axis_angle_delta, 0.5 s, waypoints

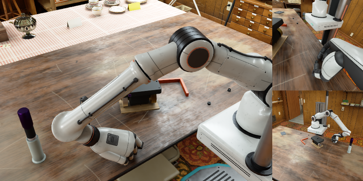R 301 439 3, 33 -32 -89, -70 -72 0, 8, tips 25 45 155, 25 88 156, 9 61 105, -14 57 94, -30 56 84. Camera -271 785 766, 66 -46 -60, -58 -82 0

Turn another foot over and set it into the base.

position: -0.1 0.3 0.2; rotation: 0.71 0.70 -0.11 33.9; gripper: 0.8; thumb: 0.0 0.0 0.0; index: 0.0 0.0 0.1; middle: 0.0 0.0 0.0; ring: 0.0 0.0 0.0; little: 0.0 0.0 0.0
